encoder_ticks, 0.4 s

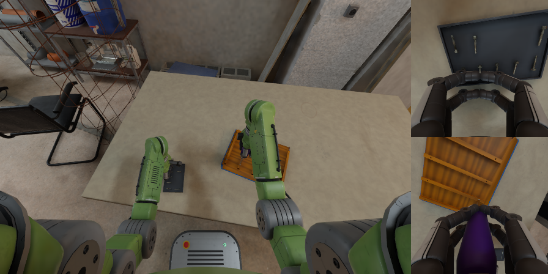R joints -4 -17 64 67 117 150 -58, 472 -179 925, -1 -2 -100, -100 1 1, 0, tips 20 -8 144, 18 8 145, -18 12 145, -18 -18 146. L joints -1 -8 23 81 139 116 133, 446 201 761, 1 4 -100, -99 16 0, 0, tips 18 7 130, 18 -6 130, -18 -6 130, -18 6 130. Torso joints 753. Base. Head 0 56. Camera 104 0 1588, 56 0 -83, 0 -100 0
2008,1853,2771,2811,3376,3754,1384,0,20,-8,144,18,8,145,-18,12,145,-18,-18,146,2037,1958,2306,2965,3629,3373,3558,0,18,7,130,18,-6,130,-18,-6,130,-18,6,130,753,0,0,2048,2048,2685

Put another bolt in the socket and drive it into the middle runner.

2010,1836,2825,2789,3345,3791,1349,0,18,4,137,18,-15,132,-18,-12,132,-18,10,133,2040,1940,2345,2985,3594,3435,3485,0,18,5,129,18,-2,128,-18,-1,128,-18,1,128,753,0,0,2048,2048,2685
